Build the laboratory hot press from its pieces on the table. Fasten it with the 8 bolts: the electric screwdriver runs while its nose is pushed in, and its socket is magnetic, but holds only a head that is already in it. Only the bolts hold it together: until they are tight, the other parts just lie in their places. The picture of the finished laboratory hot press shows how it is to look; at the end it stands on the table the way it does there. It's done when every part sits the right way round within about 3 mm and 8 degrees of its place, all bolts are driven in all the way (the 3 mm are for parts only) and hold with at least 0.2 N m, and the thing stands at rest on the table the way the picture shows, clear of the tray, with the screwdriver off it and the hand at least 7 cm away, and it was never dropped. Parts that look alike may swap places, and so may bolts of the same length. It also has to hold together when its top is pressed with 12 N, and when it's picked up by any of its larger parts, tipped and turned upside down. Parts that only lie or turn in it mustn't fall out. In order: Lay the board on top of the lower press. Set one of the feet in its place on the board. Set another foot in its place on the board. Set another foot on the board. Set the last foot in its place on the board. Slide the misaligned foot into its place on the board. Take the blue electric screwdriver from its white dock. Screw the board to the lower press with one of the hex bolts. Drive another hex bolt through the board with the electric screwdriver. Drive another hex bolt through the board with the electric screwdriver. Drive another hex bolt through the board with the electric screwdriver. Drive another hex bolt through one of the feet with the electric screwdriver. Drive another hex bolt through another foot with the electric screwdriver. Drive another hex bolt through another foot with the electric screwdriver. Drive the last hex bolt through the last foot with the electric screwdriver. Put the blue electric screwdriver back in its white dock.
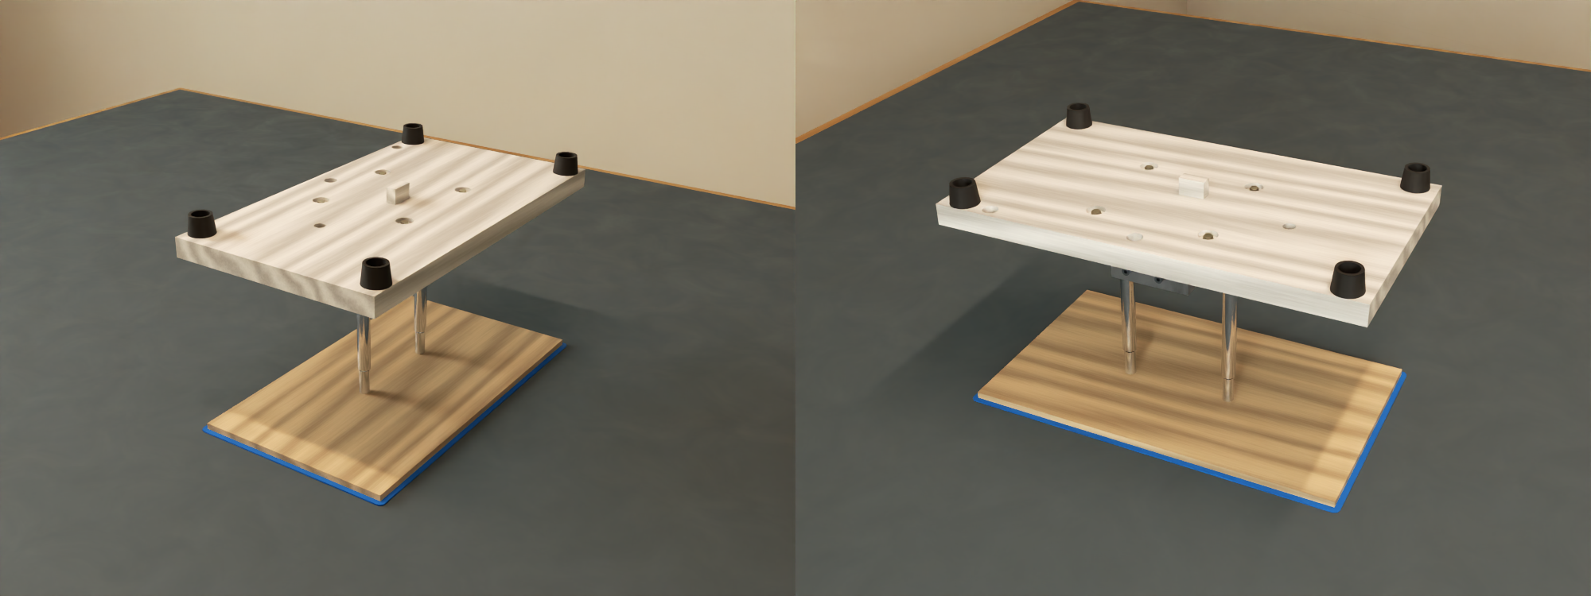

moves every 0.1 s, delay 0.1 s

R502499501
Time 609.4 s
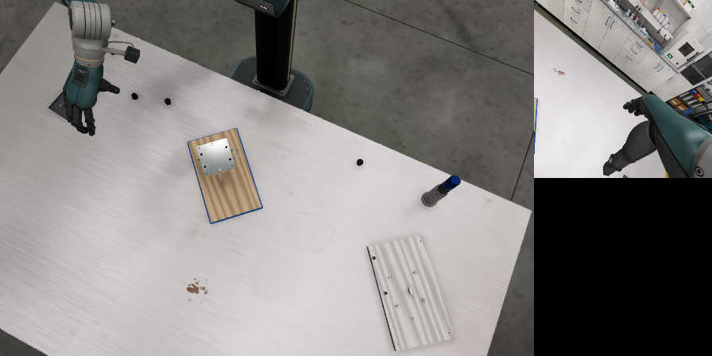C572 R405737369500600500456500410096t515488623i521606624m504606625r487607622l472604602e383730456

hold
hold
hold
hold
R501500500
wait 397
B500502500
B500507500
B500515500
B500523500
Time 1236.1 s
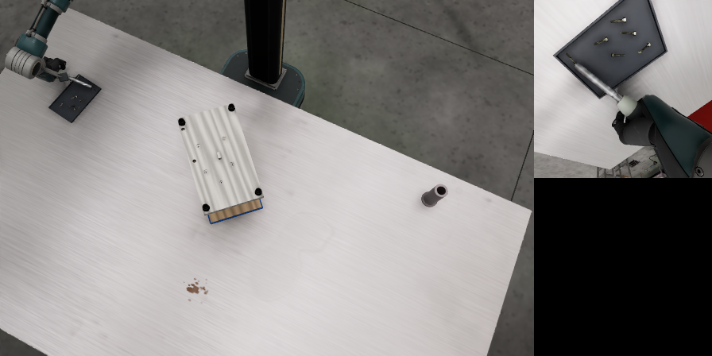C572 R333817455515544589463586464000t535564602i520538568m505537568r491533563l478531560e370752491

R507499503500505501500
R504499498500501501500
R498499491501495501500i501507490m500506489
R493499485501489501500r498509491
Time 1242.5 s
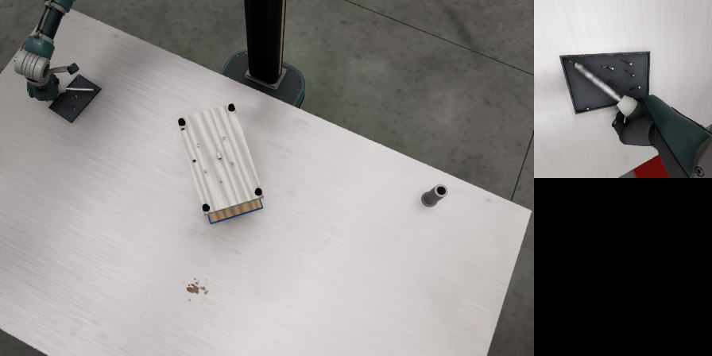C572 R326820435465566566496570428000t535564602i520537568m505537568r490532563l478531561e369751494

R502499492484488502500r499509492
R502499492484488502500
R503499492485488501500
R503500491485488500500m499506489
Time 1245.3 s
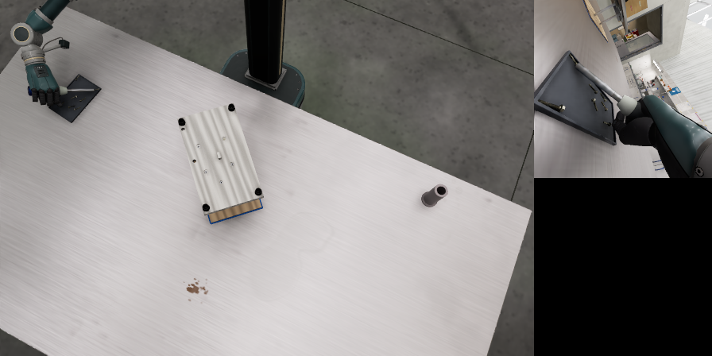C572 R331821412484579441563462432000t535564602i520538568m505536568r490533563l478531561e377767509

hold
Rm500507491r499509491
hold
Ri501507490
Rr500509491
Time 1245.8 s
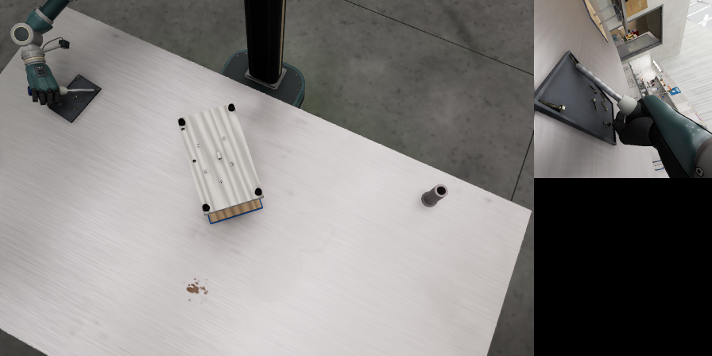C572 R331821412484579441563462432000t535564602i520538568m505536568r490533563l478531561e377767509

hold
hold
hold
Rl499510487
R503499502
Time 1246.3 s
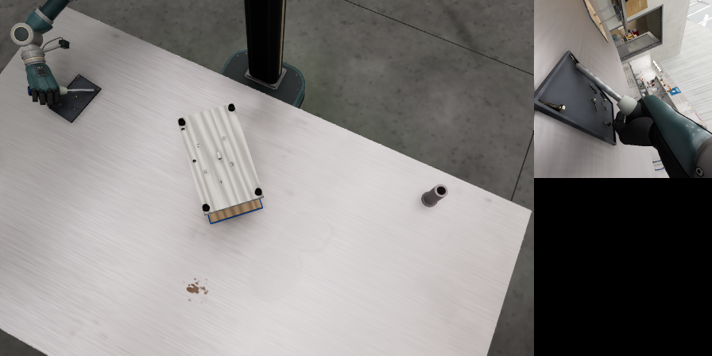C572 R331821412484579441563462432000t535564602i520538568m505536568r491533563l478531561e377767509

R503498502r499509491
R503497502
hold
R504496502
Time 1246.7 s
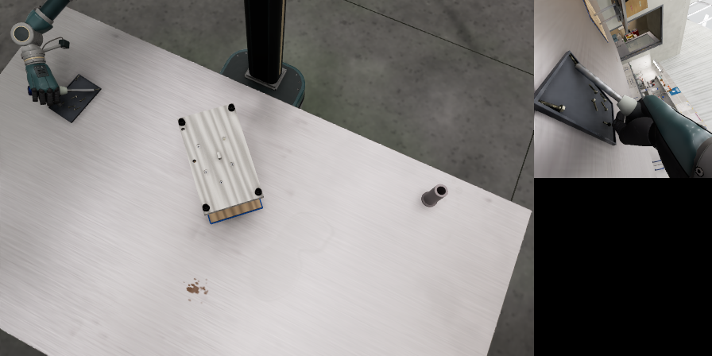C572 R331821412484579441563462432000t535564602i520538568m505536568r491533563l478531560e377767509

hold
R504496502m501507491
R504496502
R504495501
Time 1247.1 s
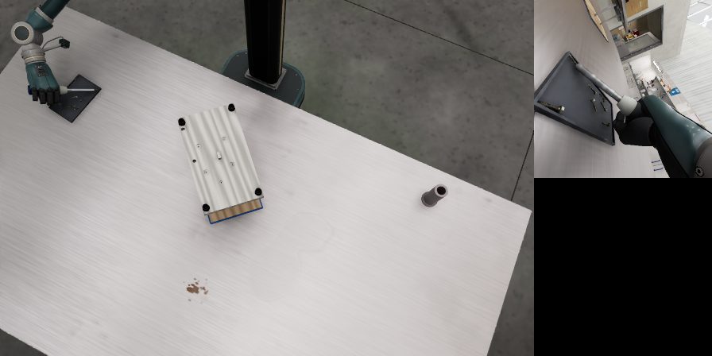C572 R331820413484579441563462432000t535564602i520538568m506536568r491533563l478531560e377766511

R503495501
R502495500i500507489r498509491
R501495500m500507492l500510487
R500494500
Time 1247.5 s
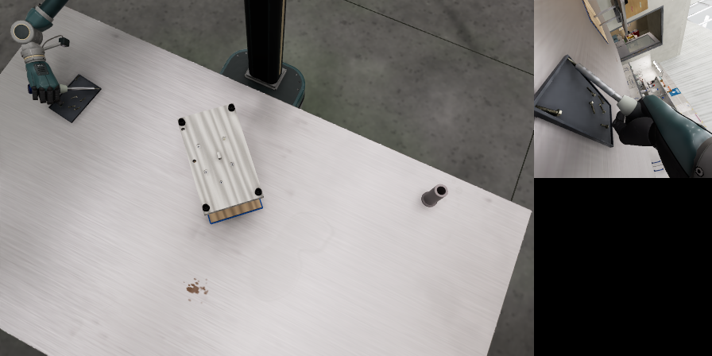C572 R332819413484579441564462433000t535564602i520538568m506536568r491533563l478531560e376766511

R499493500
R499493500
R500493500m500507491
R500494500i501507490e496495499
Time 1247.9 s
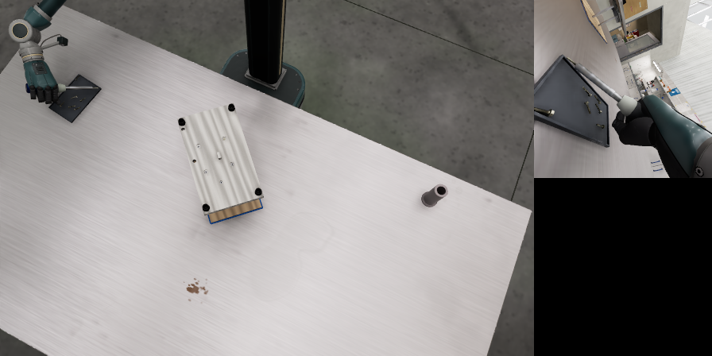C572 R331817412484579441563462433000t535564602i520538568m506537569r490533563l478531560e376765511

Rr499509492
R501497501
R503498501501500500500m499506490
R502498501
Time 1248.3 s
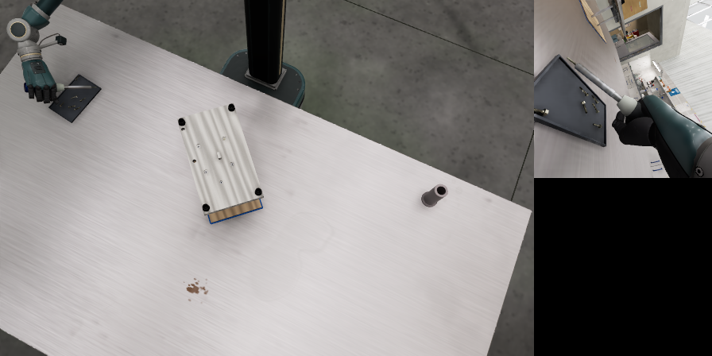C572 R331816412484579441563462432000t535564602i520538568m506537569r490533563l478531560e375764512

hold
hold
Rr500509491
Rm500506490
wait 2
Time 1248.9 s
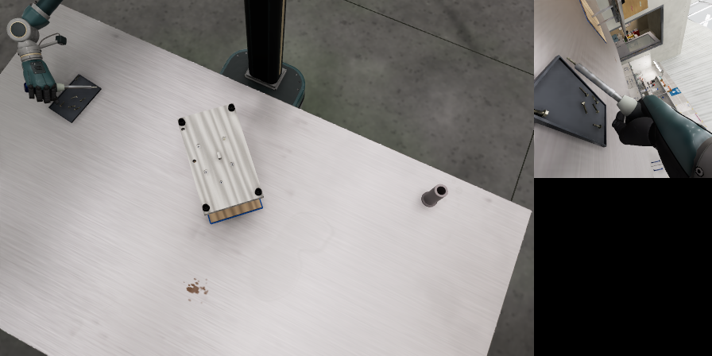C572 R331816412484579441563463432000t535564602i520538568m505537568r491533563l478531560e375764512

Rr499509492
hold
Rm500506489
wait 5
Rm500507491
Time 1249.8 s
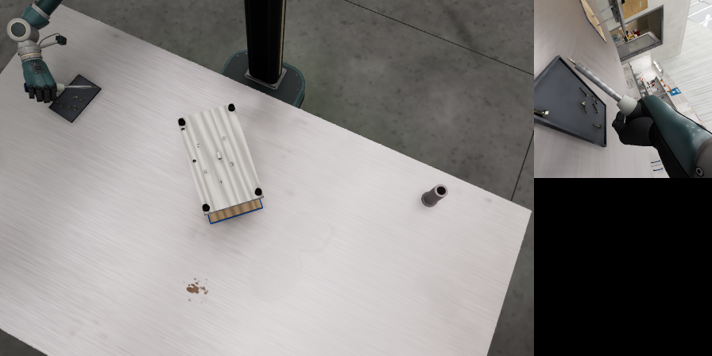C572 R331816412484579441563463432000t535564602i520538568m505536567r491533563l478531560e375764512

Rr498509492
Rl500511487
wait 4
Rm500507492
Rr499509491
hold
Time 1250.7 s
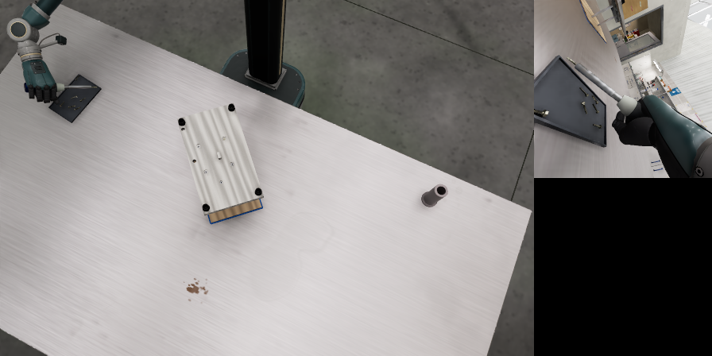C572 R331816412484579441563463432000t535564602i520538568m505536568r490533563l478531560e375764512

hold
Rm500507491
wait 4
Rl499510487
Rr500509492
hold
hold
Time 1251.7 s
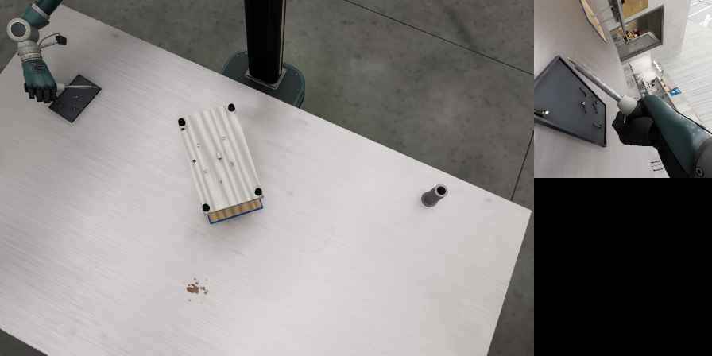C572 R331816412484579441563463432000t535564602i520538568m506537568r491533563l478531560e375764512

hold
hold
hold
Rr499509492
hold
hold
hold
hold
Rr498509491
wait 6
Rr499509492
hold
Rl500511488
hold
hold
Rm500507490
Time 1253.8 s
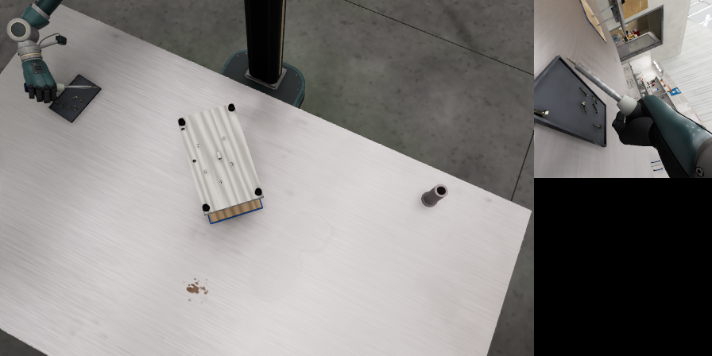C572 R331816412484579441563463432000t535564602i520538568m506537568r491533563l478531561e375764512

hold
hold
hold
Rr500509491l499510487
hold
Rm500507491
hold
hold
hold
Rr499509491
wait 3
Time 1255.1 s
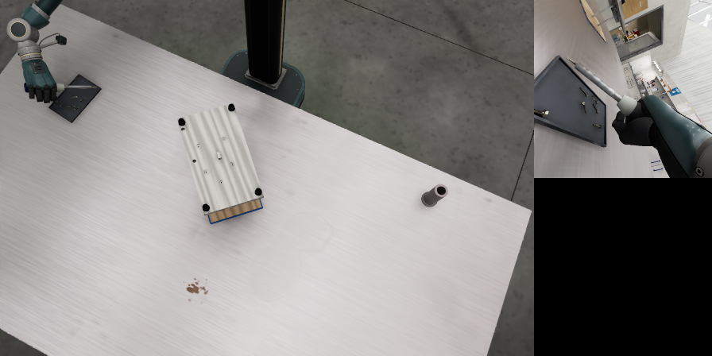C572 R331816412484579441563463432000t535564602i520538568m506536568r491533563l478531561e375764512

hold
hold
Ri500507490r498509492
Rm500507492
hold
hold
Rr499509491
hold
hold
Ri501507490
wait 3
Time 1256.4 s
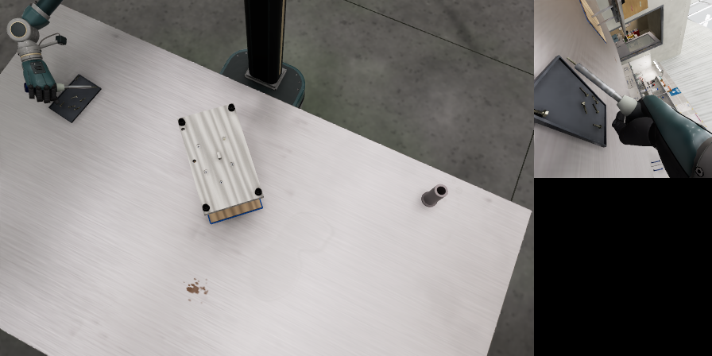C572 R331816412484579441563463432000t535564602i520538568m505536568r490533563l478531561e375764512

hold
Rm499507491
hold
hold
Rr500509491
Rm500507491
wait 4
Rm500507491
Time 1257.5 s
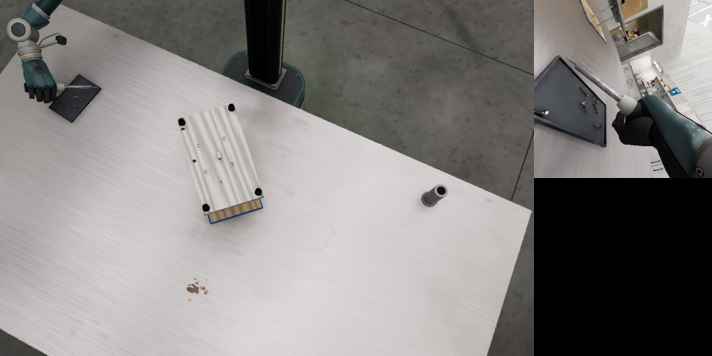C572 R331816412484579441563463432000t535564602i520538568m505536568r491533563l478531561e375764512

hold
R502497500r499509491
R504491497501499500500
R508486493502498501500l500510486
R516485486504497501500
R526488478506495502500
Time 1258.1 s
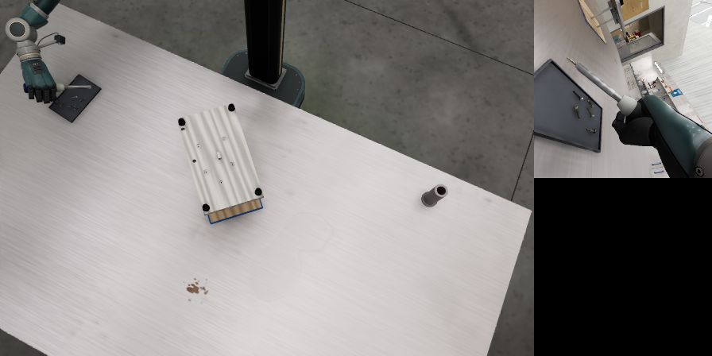C572 R334812409485581443565465433000t535564602i520538568m505536568r491533563l478531560e374762512

R535493470508494504500r498509492
R541497465509493506500
R542495463508493507500l500511487e498495475
R542490462506493508500
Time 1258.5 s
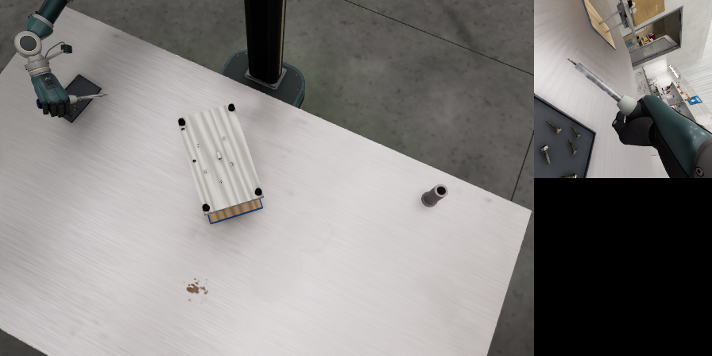C572 R349811395483586451574478436000t535564602i520538568m505536568r490532563l478531560e373761504

R542486462504493509500
R543483462503494510500
R542480462502495511500r499509492e501493471
R542478464500495511500
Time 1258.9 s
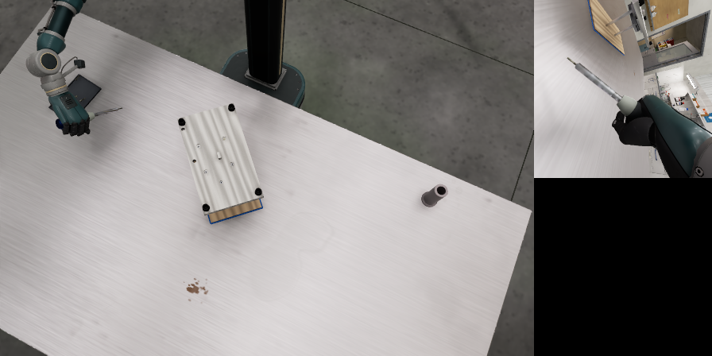C572 R365805379475585454581492442000t535564602i520538568m505536568r490533563l478531560e373758492

R539475465498495511500
R538473467497496510500
R538470467496496510500m501507491
R539469467495496510500
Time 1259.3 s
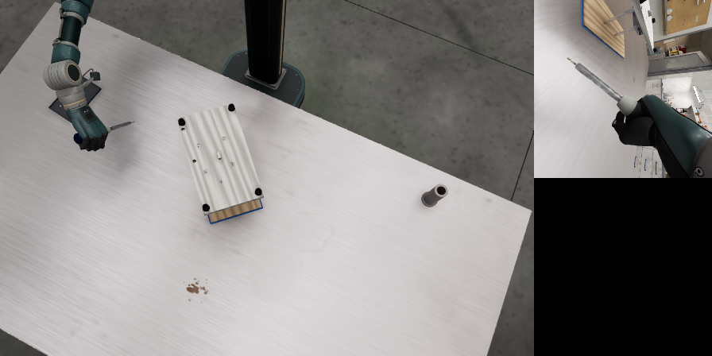C572 R380794364465579449585503447000t535564602i520538568m506536567r491533563l479531560e375756481

R539466469494496510500
R538464473493496509500l499510488e508491475
R538463475492496509500
R538464477491497508500m499508492
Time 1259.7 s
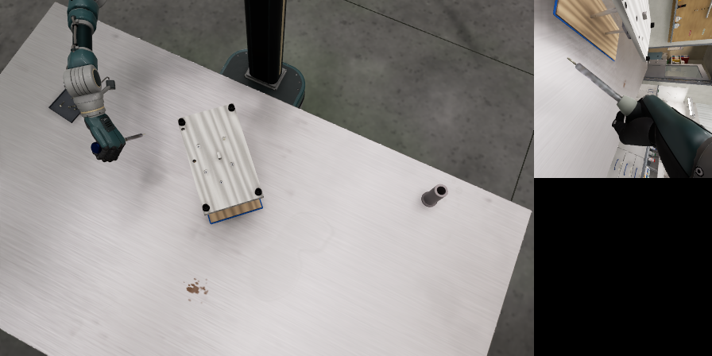C572 R395780351458568439587511452000t535564602i520538568m506536567r491533563l478531560e378753470

R538465478491497508500
R538465480490496507500
R539464482490495507500r500509492
R540464485490496506500
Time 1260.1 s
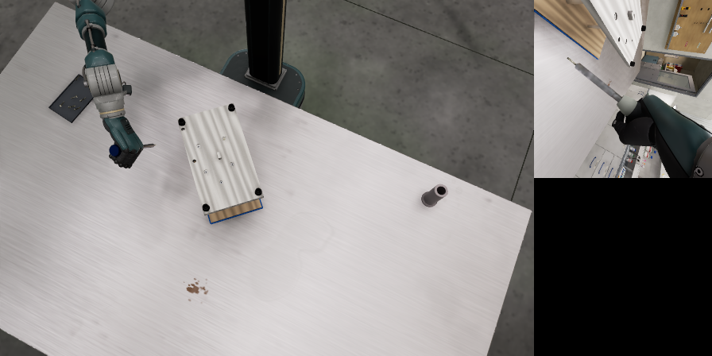C572 R410765342455554429588514455000t535564602i520538568m505536567r491533563l478531560e383751460

R541462488489496506500
R542462490489495506500
R544464491489494506500
R546470492488494505500r499509492
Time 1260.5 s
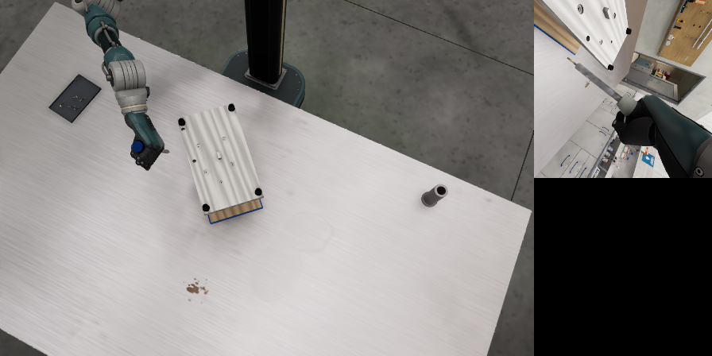C572 R427749336456537418590515459000t535564602i520538568m505536567r491533563l478531560e389749452

R549484494487494505500
R548498497487493504500
R543508500488493504500
R534512501490495503500
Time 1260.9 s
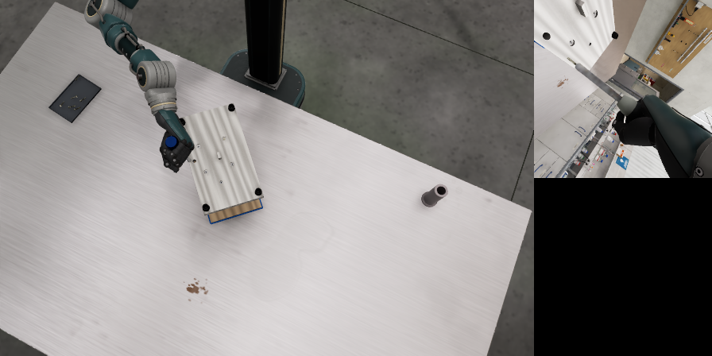C572 R446746334462519409592514464000t535564602i520538568m505536567r491533563l478531560e397755449

R526511502493496502500
R518508502496497501500m500508493
R509503502
Rr498509492
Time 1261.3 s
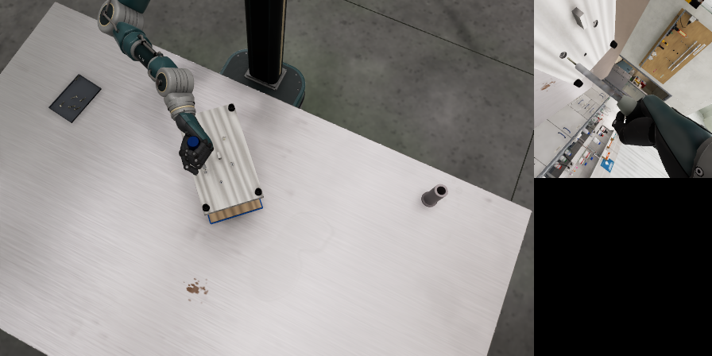C572 R454750334466511407594513467000t535564602i520538568m506536568r491533563l478531560e401761449

R501499501
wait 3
Rr499509492
hold
hold
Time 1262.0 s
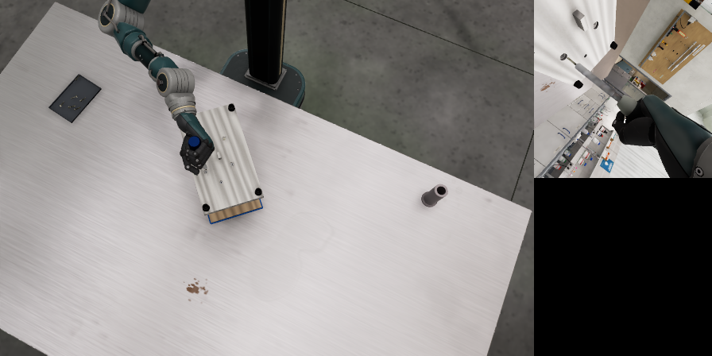C572 R454750334466511407594513467000t535564602i520538568m506536568r490533563l478531560e401761449

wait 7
Rr500509492
Rm500507492
hold
hold
hold
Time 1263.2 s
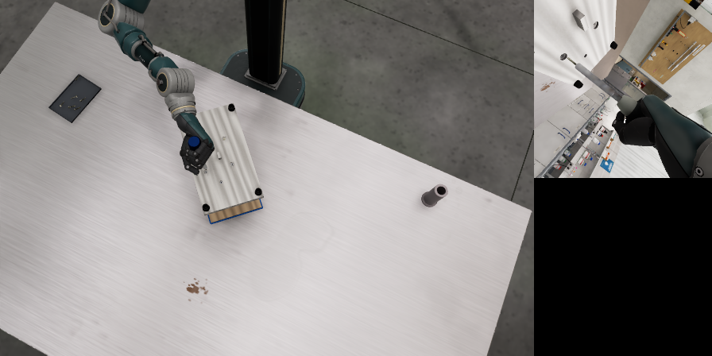C572 R454750334466511407594513467000t535564602i520538568m506536568r491533563l478531560e401761449

hold
hold
Rr499509492
hold
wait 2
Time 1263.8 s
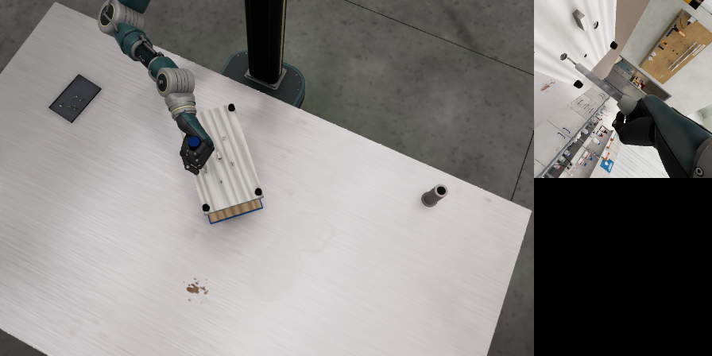C572 R454750334466511407594513467000t535564602i520538568m506536568r491533563l478531560e401761449

Rr498509492
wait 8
Rr499509491
Rm499508493
hold
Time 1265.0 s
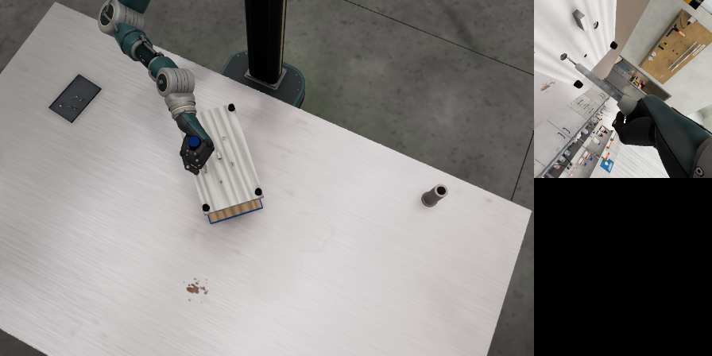C572 R454750334466511407594513467000t535564602i520538568m505536568r490533563l478531560e401761449

hold
hold
Rr500509492
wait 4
Rm500508492r499509492
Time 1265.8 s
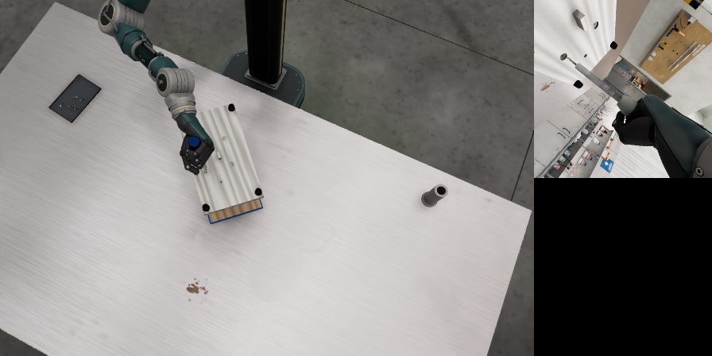C572 R454750334466511407594513467000t535564602i520538568m505536568r491533563l478531560e401761449

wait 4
Ri500507490
hold
hold
Rr498509492
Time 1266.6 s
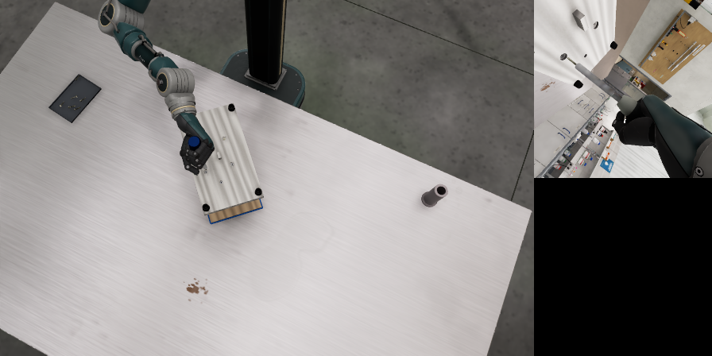C572 R454750334466511407594513467000t535564602i520538568m505536568r490533563l478531560e401761449

hold
hold
hold
Ri501507490
Rm500508492r499509492
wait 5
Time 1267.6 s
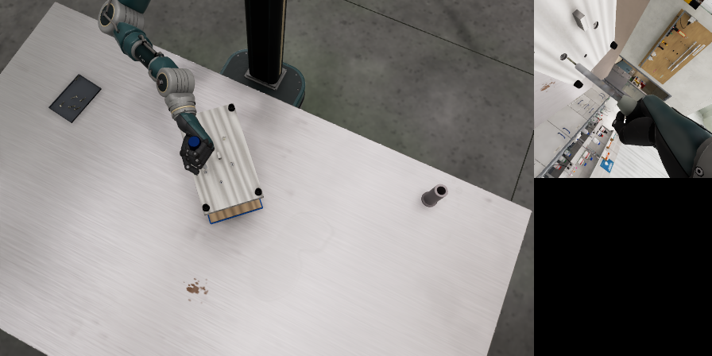C572 R454750334466511407594513467000t535564602i520538568m505536568r491533563l478531560e401761449

hold
Rr500509492
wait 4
R501499501500500500500
R501500501499500500500
R501501501497500500500
R501501500r499509491
